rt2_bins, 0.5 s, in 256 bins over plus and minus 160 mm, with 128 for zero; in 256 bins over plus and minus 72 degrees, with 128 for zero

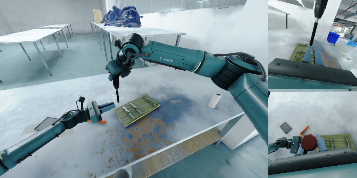R 562 42 1072, 50 40 -77, 63 -78 0, 30. L 530 67 917, 41 -91 -2, -91 -41 1, 11. Base. Camera 117 -9 1306, 82 -8 -57, -10 -99 0

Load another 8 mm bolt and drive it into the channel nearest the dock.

0 173 108 67 128 128 128 253 134 206 102 163 162 126 230 128 128 128
